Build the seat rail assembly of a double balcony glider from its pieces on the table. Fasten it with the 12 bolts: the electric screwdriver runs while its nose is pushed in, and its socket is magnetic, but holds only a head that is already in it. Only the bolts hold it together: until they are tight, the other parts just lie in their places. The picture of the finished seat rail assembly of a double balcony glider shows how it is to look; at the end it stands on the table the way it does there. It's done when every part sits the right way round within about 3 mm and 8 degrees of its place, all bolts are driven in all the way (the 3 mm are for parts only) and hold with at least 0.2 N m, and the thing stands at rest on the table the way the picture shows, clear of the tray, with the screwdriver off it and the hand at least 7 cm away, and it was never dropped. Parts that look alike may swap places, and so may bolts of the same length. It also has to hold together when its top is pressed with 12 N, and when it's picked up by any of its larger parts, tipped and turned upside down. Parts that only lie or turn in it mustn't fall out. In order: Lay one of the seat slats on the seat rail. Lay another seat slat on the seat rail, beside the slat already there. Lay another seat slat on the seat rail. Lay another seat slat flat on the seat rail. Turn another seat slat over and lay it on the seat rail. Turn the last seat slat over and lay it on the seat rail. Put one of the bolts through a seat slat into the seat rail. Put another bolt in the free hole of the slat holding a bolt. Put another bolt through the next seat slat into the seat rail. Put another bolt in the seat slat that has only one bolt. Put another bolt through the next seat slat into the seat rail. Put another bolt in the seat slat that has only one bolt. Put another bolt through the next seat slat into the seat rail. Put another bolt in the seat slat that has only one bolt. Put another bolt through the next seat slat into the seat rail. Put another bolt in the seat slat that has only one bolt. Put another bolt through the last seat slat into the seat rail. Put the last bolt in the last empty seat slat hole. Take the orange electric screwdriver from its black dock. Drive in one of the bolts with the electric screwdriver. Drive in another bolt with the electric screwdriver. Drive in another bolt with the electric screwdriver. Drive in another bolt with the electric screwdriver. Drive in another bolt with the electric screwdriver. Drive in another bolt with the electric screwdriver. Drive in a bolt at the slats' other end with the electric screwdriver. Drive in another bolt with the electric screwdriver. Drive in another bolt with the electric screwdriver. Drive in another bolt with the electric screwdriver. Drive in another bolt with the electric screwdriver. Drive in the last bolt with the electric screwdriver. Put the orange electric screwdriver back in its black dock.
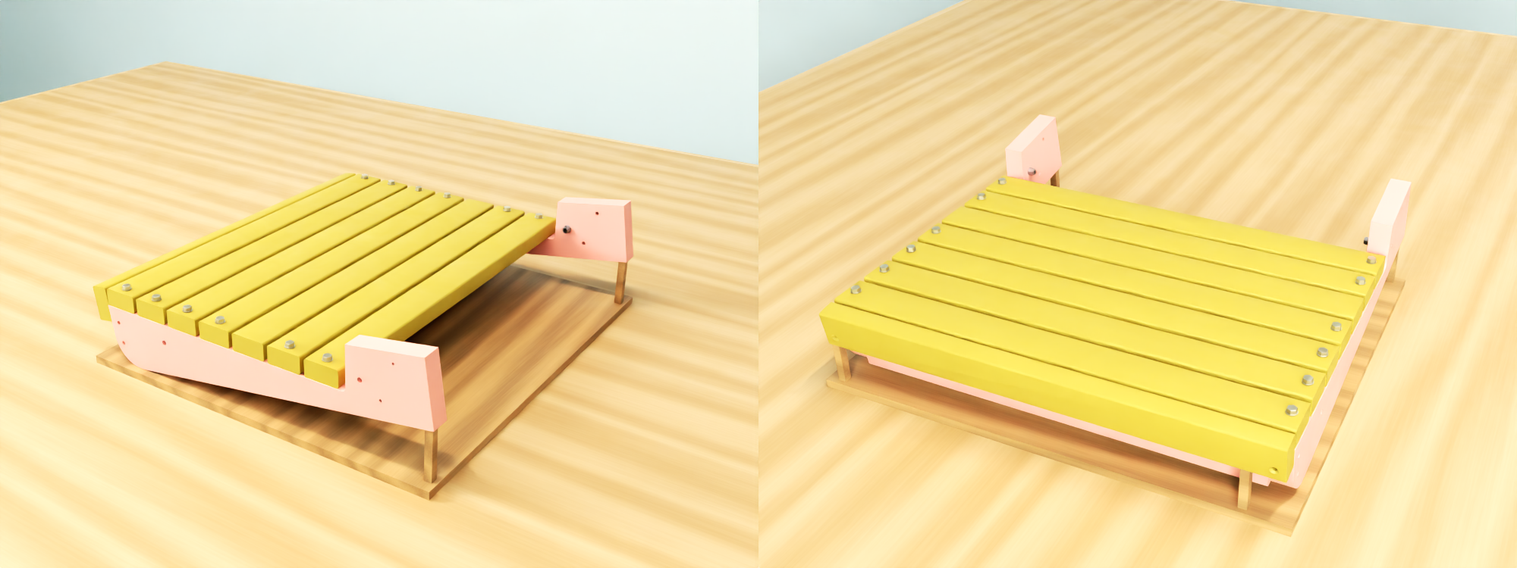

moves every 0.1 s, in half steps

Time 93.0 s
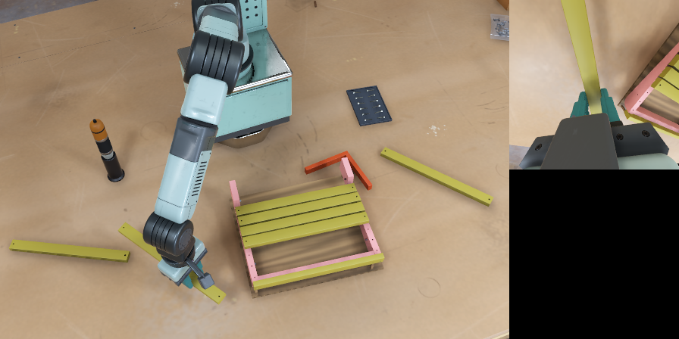C551 R454779401505599511558488580026e474668453

R609500506503472497500
R607500510503474497500
R612498517503472497500
R607498523502470499500
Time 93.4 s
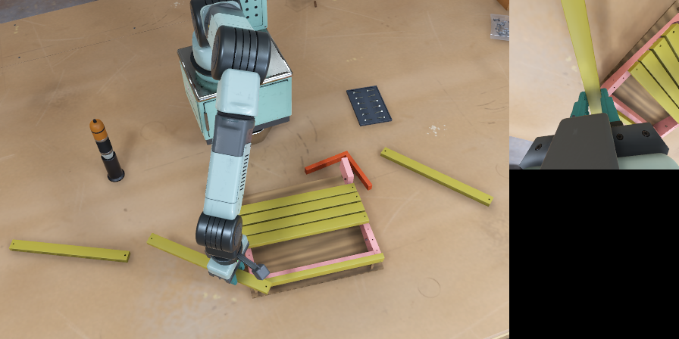C551 R478779404504599513540486590026e486666456

R600500527502472499500
R602500533503472497500
R597498536504472499500
R597496539503470500500
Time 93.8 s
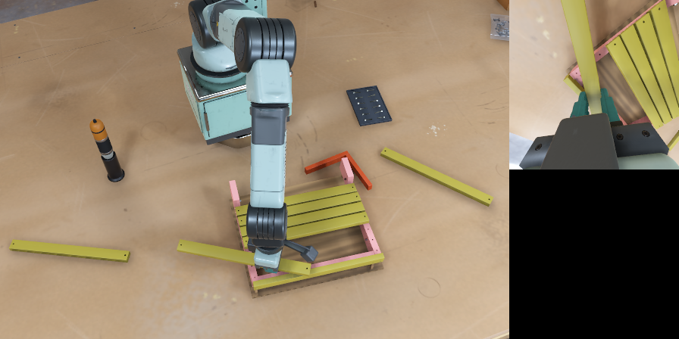C551 R499779410502599516520484597026e497664460

R598498541502470499500
R594504545503470497500
R593508550504470499500
R587506553503472500500
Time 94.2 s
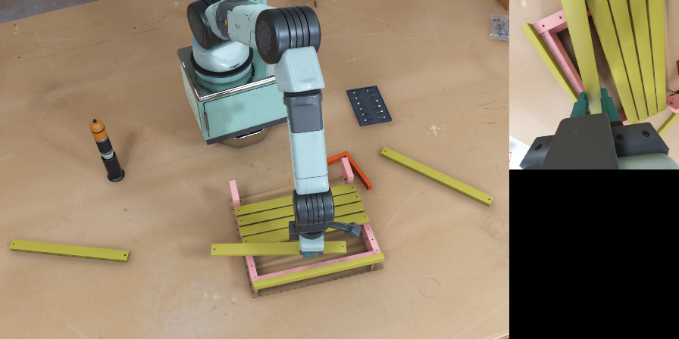C551 R520779420500598518498482598026e508664466

R576502549503476500500
R564500543502480499500
R547500532502484499500
R532502523502488499500
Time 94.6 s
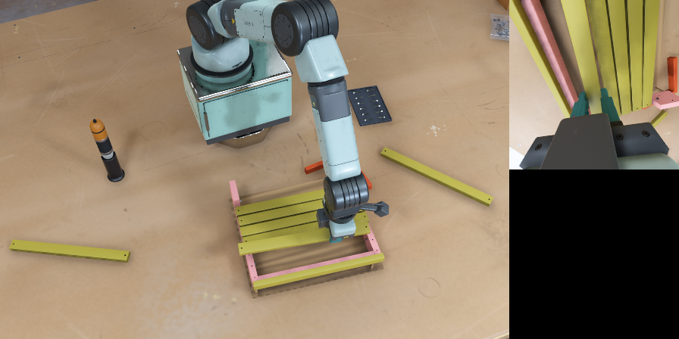C551 R533780429497598519483481597026e515663471

R521504516501492502500
R509502508
hold
hold
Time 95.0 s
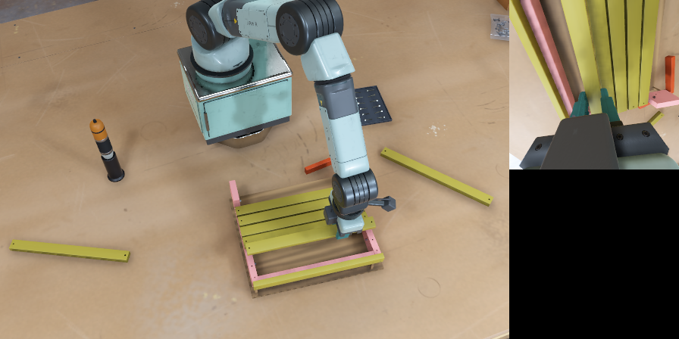C551 R536780432496598519479481596026e517664472

hold
hold
R500500500
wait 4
R500500500
R498512501
R497524503
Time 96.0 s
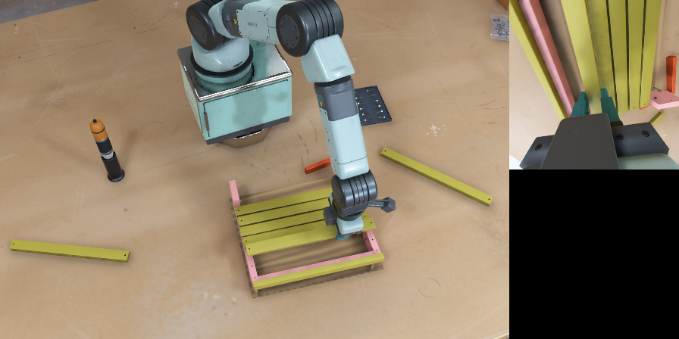C551 R536782432496598519479480596026e517664472

R497526503
R498518501498500501500
R500510500
hold
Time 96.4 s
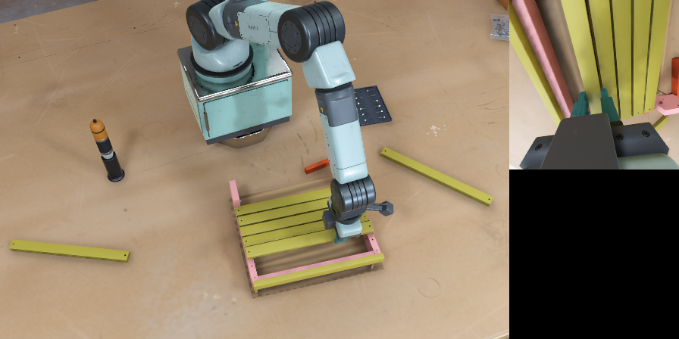C551 R535786432496598519479481596026e518667471

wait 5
R499502498
R499504498
R500504500
R500502500500500500514
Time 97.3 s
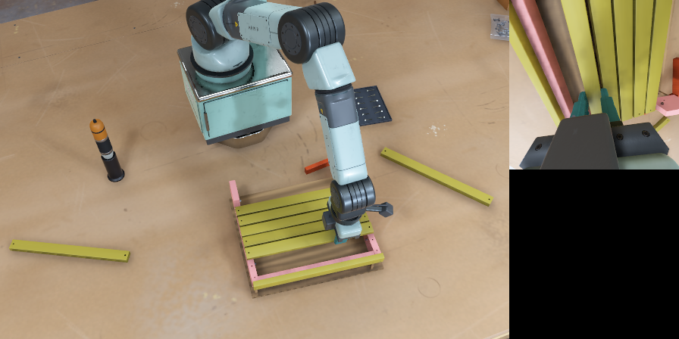C551 R535786432496598519479481596026e518667471

R500500500500500500506
hold
hold
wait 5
Re508502506
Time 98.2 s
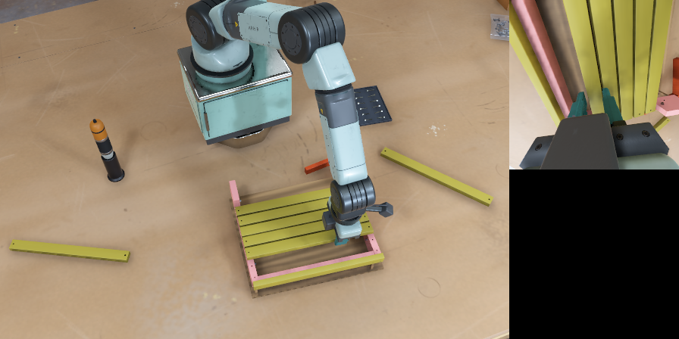C551 R535786432496598519479481596032e518667471

hold
hold
hold
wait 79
R500492500
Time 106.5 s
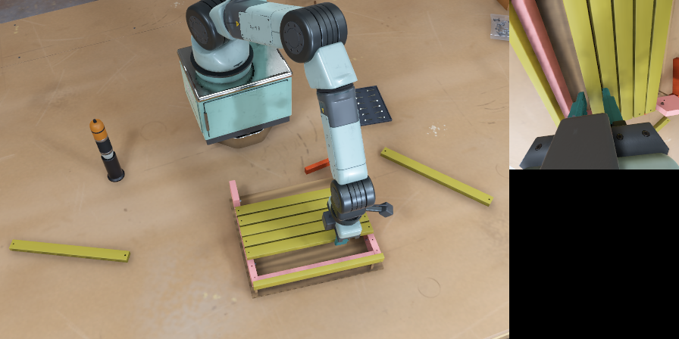C551 R535786432496598519479481596032e519668471

R499478498
R500468500500498500500
R504470505500496500500
R513476515499486498505
